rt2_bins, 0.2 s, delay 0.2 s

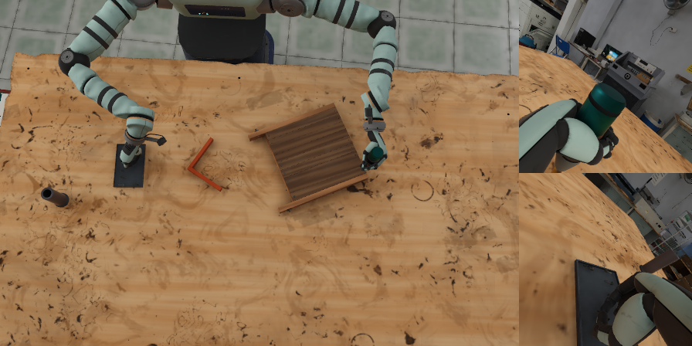R 641 -246 12, 0 0 -100, 76 -65 -1, 0, tips 15 33 91, 16 44 92, 5 37 58. L 672 472 170, 77 -59 -23, -59 -80 10, 0, tips 12 -41 100, 18 -40 102, 4 -32 96. Base. Camera 1035 175 1466, -25 -1 -97, -5 100 1

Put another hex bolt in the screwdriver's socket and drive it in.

0 135 128 127 127 127 104 255 128 128 128 128 128 128 128 128 128 128 128 127 128 128 128 255 128 128 128 128 128 128 128 128 128 128 128 128
